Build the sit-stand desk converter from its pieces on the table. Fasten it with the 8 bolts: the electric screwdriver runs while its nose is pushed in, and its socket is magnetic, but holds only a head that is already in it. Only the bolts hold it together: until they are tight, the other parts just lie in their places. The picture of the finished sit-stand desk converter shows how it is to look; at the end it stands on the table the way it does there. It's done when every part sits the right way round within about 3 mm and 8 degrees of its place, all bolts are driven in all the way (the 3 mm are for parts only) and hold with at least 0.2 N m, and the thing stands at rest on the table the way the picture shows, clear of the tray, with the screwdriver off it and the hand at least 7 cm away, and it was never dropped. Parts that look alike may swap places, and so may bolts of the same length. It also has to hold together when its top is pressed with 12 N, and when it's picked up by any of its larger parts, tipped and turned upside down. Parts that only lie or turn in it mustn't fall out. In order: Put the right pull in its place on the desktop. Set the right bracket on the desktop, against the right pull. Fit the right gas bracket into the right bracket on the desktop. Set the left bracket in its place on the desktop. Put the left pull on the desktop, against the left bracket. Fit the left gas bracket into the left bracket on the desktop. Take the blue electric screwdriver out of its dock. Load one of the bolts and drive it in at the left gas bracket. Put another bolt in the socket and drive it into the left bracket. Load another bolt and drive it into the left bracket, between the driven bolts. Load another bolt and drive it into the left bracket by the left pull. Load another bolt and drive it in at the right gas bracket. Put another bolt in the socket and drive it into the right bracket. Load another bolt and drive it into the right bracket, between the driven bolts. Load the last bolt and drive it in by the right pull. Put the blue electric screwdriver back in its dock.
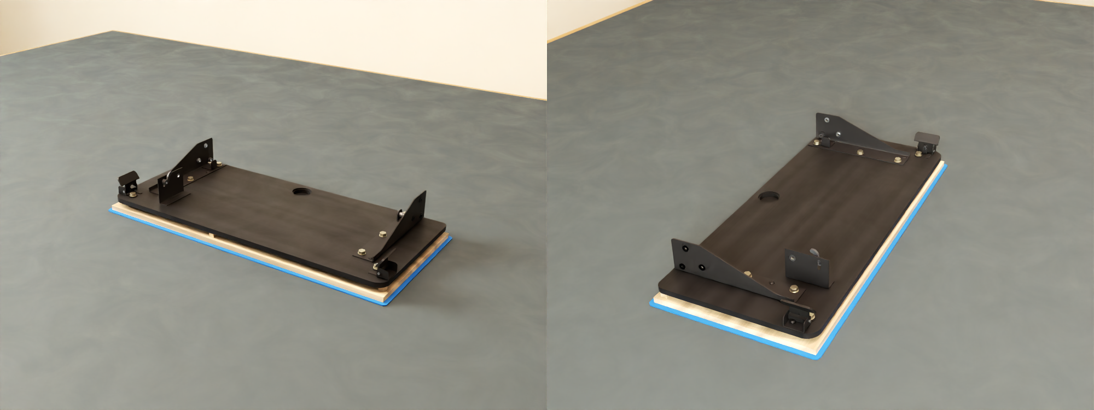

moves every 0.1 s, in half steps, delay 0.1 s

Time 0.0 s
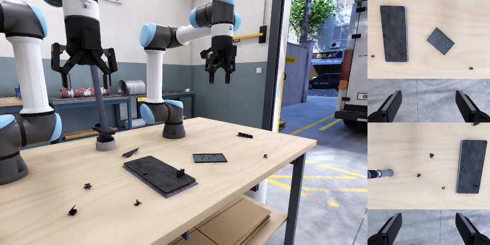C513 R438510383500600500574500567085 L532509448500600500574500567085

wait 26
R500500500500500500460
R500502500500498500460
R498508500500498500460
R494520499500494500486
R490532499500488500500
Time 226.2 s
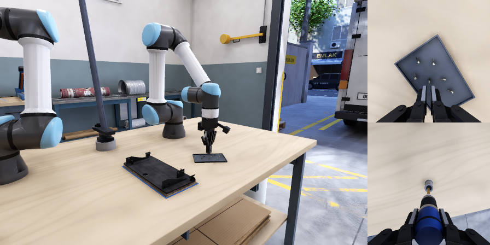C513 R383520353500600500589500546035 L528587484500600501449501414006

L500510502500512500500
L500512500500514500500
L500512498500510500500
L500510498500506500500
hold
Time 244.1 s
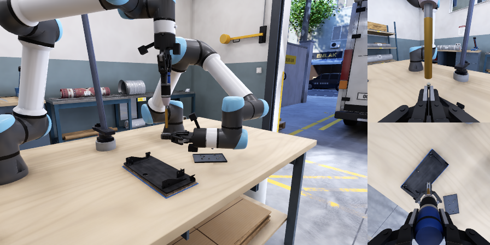C513 R481507446500600501514499599035 L479559446401500514514500599001

R502488500 L502500500497500490500
R500482500 L502498498498500482500
R500482502 L502496498497500475500
R500486500 L500498500495500473500
R500490500 L502498500497500477500
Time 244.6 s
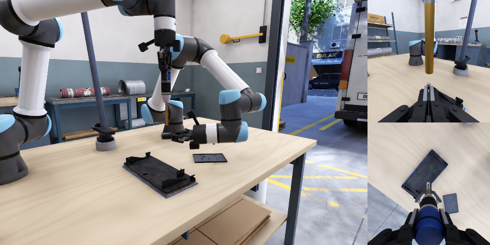C513 R481504446500600501514499599035 L480559446402512514514500599001

L502498500498500484500
hold
hold
hold
hold
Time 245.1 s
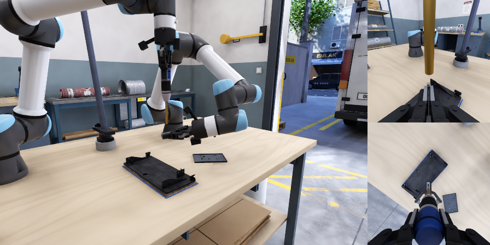C513 R481503446500600501514499599035 L480558446404524514514500599001

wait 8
L500500502500500498500
hold
L500500500
hold
hold
hold
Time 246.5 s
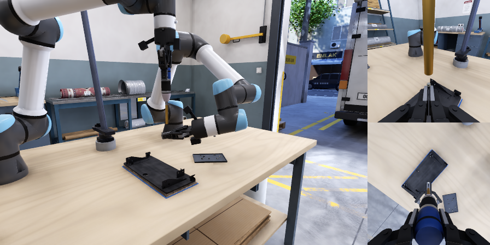C513 R481503446500600501514499599035 L480558446404524514514500599001

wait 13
R500500500
R498504500
R492508499
R488514501
R486518502
R485522504
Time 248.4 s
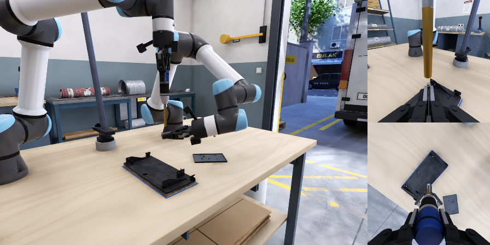C513 R480505446500600501514499599035 L480558446404524514514500599001

R485520504
R488518503
R492512501
R496506500
hold
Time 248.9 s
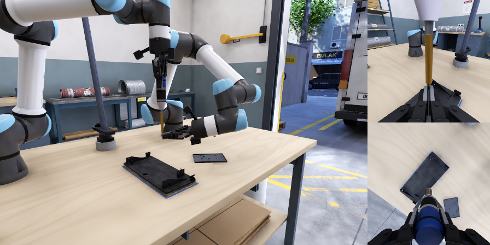C513 R476511447500600501514499599035 L480558446404524514514500599001

hold
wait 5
R500500500
hold
R500502500
R500502500500508500500
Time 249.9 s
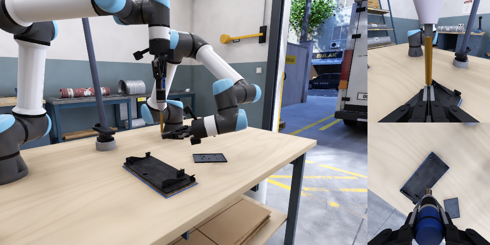C513 R476511447500600501514499599035 L480558446404524514514500599001

R500500500500524500500
R502500500500536500500 L500498500
R502500500500538500500
R504500500500538500500
R502500502500538500500
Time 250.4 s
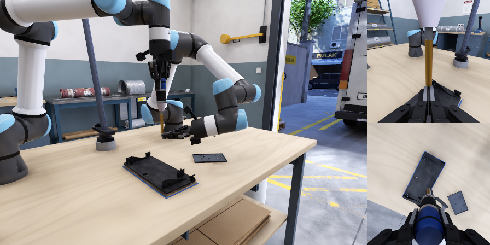C513 R477512447500600501539499592035 L480558446404525514514500599001

R502502500500538500500
R502500500500538498500
R502500500500540498500
R500500500500538498500
R500500500500538498500
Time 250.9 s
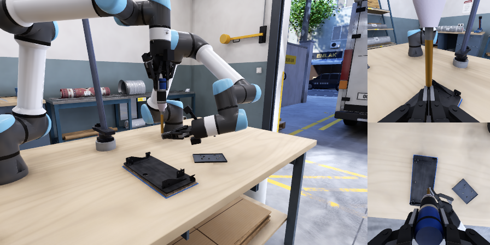C513 R477512447500600501570500571035 L480558446404525514514500599001

R502500500500538498500
R502500502500538498500
R502500502500538498500
R500500500500538498500
R500500500500538498500
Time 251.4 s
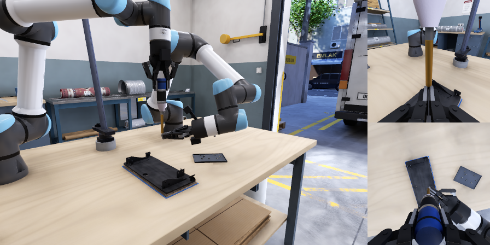C513 R477512447500600500591500542035 L480558446404525514514500599001

R500498500500538498500
R502498500500538498500
R502500500500538498500
R502500500500538498500
hold
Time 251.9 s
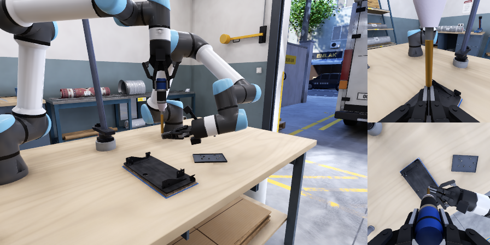C513 R477512447501600500600499506035 L480558446404525514514500599001

R500498500500490498500
R500498500500476498500
hold
hold
hold
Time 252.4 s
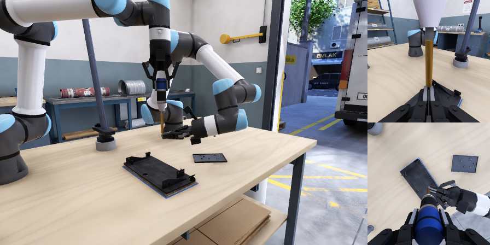C513 R477512447501600500599499511035 L480558446404525514514500599001

hold
hold
hold
L500500500500500500514
L500500500500500500504
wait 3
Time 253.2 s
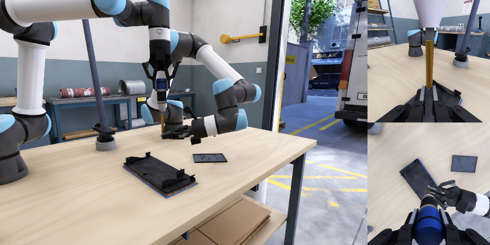C513 R477512447501600500599499511035 L480558446404525514514500599010

R500492500
R500486498
R500478498 L504500498
R500474500 L510498497
R500478502 L520494498
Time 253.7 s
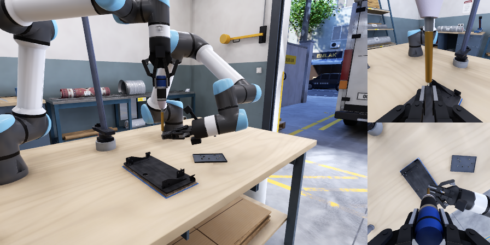C513 R477509447501600500599499511035 L481558446404525514514500599010

R500486502 L524494499
L518496498
L508498497
hold
L500500500
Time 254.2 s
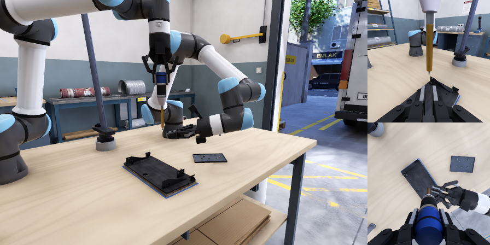C513 R477506447501600500599499511035 L485557446404525514514500599010

hold
hold
hold
hold
hold
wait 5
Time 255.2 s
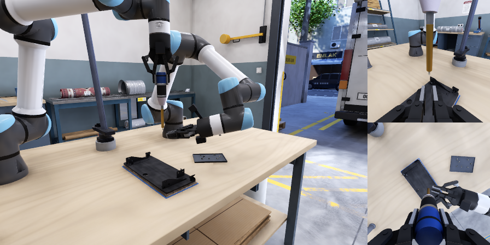C513 R477507447501600500599499511035 L485557446404525514514500599010

hold
hold
hold
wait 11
L500500500500500500505
R496500500500498500500 L504502502
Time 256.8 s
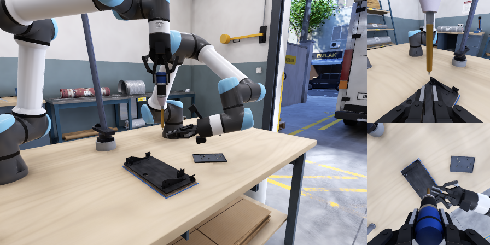C513 R477507447501600500599499511035 L485557446404525514514500599010

R492502499500496500500 L507504505498500496500
R484512502500490500500 L521508511496502485500
R471522503500484500500 L536514518493504475497
R455534503500478500500 L553524528492504463500
R443542505500470500500 L566534536490506452500
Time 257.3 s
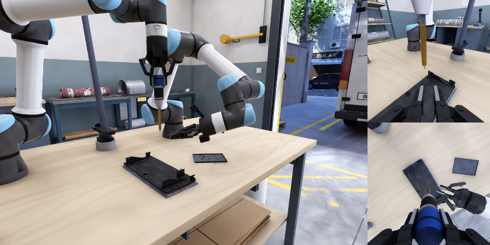C513 R473510448501600501598499518035 L489559448407534514516501599011

R432548510500464500500 L578540541486508444500
R424554513500460500500 L585544546485508438500
R424556513500458500500 L587542549483508436500
R428556512498460502500 L589542549484510434500
R438554511498466502500 L591540549486510434500
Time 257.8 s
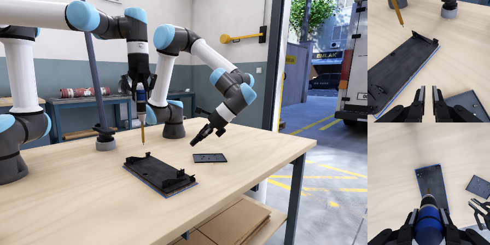C513 R455524450501600501586498551035 L511570460436576512523504597012

R448550510500472500500 L593538551486508434500
R465542506500482500500 L583536546485508440500
R478536501500488502500 L572534541486508446496
R488526501 L555532531491506459500
R494518499500498500500 L536528520495504471500
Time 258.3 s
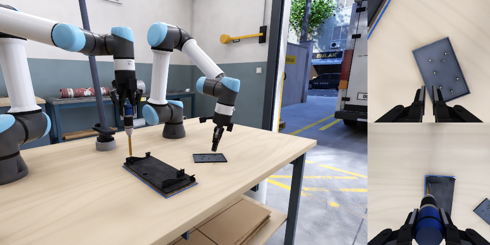C513 R443538452500600501572499569035 L534581472485599503532502595005

R498510500 L521526513496502481500
R502506500 L507522507497500490500
L502516502
hold
L500502500
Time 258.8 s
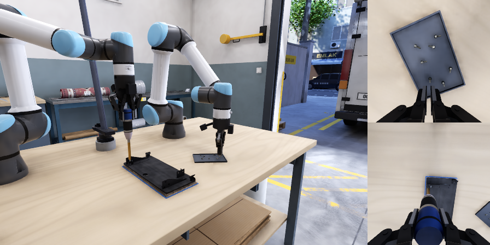C513 R442541452500600501572499570035 L539587475499600500533500594006

hold
hold
hold
hold
hold
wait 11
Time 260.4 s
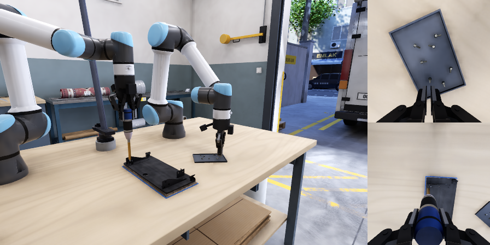C513 R442541452500600501572499570035 L539587475500600500533500594006

hold
hold
hold
hold
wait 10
R500500500 L502504502
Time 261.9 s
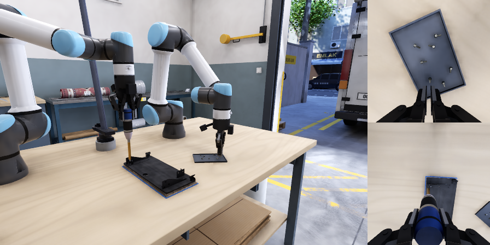C513 R442541452500600501572499570035 L539587475500600500533500594006

R500502502 L501506506
R498506504 L502510504500502500500
R496510504 L500514502
R496512504 L500514500
R498510502 L500510500
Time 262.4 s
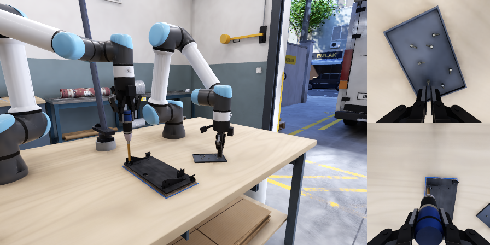C513 R442543453500600501572499570035 L539590476500600500534500594006

R498506502 L500508500
R500502500
L500502500
hold
hold
hold
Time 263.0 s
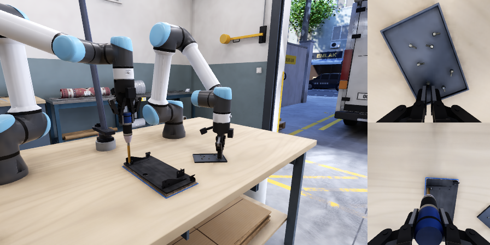C513 R442545453500600501572499570035 L539591476500600500534500594006

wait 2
R500500500
hold
R500502500
R500502500
R500502500
R500502500
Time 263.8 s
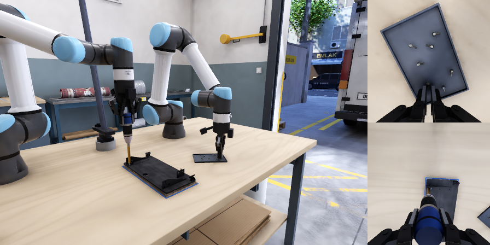C513 R442546453500600501572499570035 L539591476500600500534500594006

hold
R500502502
R500502500
R500502500
R500502500
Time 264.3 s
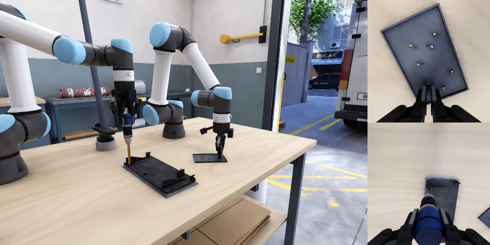C513 R442546453500600501572499570035 L539591476500600500534500594006

hold
R500504500
hold
hold
hold
R498502500
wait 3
R500504500
R500506500
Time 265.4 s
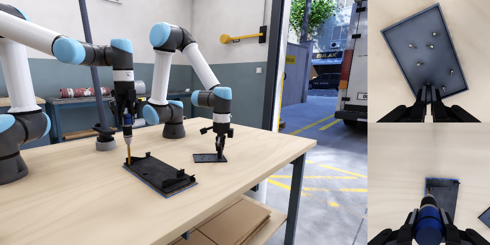C513 R441547453500600501572499570035 L539591476500600500534500594006

R500506500
R500506500
hold
R498506502
hold
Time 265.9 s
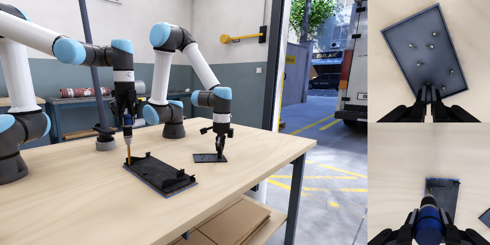C513 R442547453500600501572499570035 L539591476500600500534500594006

R500506500
R500506500
hold
hold
hold
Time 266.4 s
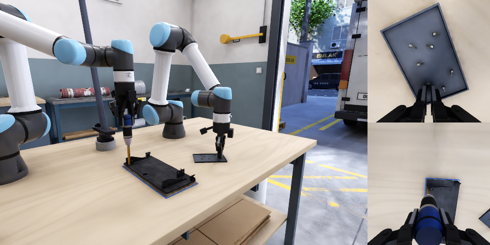C513 R441547453500600501572500570035 L539591476500600500534500594006

hold
hold
hold
R500506500
L500502498
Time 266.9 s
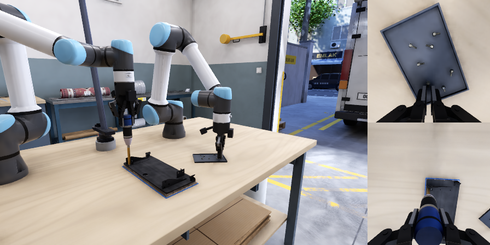C513 R441547453500600501572500570035 L539591476500600500534500594006

hold
R500506500 L500502500
L500502502
R500506500 L500504500
hold
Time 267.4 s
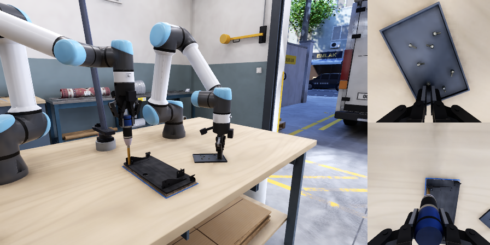C513 R441548453500600501572500570035 L539592476500600500534500594006

R500506500 L500502500
hold
R500506500 L500504500
hold
R500506500 L500504500
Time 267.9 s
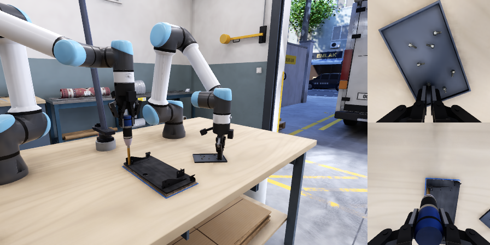C513 R441548453500600501572500570035 L540592476500600500534500594006

hold
R500506500
hold
hold
R500506500
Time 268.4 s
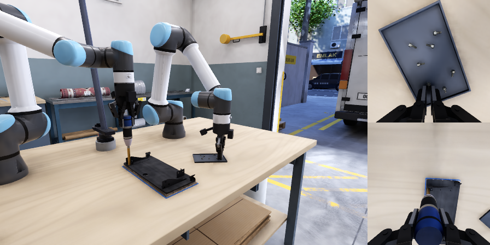C513 R441548453500600501572500570035 L540592476500600500534500594006

hold
L500504500500500500495
L500502500
hold
R500506502
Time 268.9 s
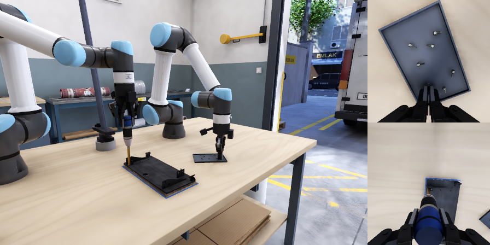C513 R441548453500600501571500570035 L540592476500600500534500594002

hold
hold
hold
R500506500
hold
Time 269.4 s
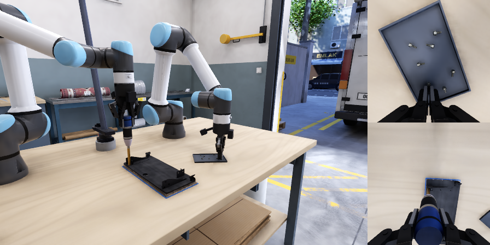C513 R441548453500600500571500570035 L540592476500600500534500594002

hold
hold
hold
hold
hold
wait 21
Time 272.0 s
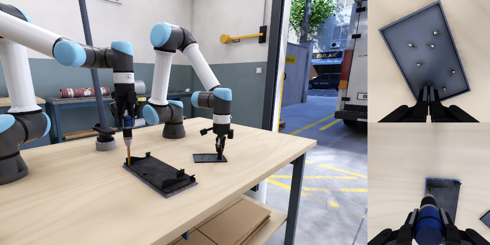C513 R441549453500600501572500570035 L540592476500600500534500594002

hold
hold
R500504500 L500498500
R500498500 L498492500
R500488500 L492482497502500504500
R502476500 L481472490503498510500
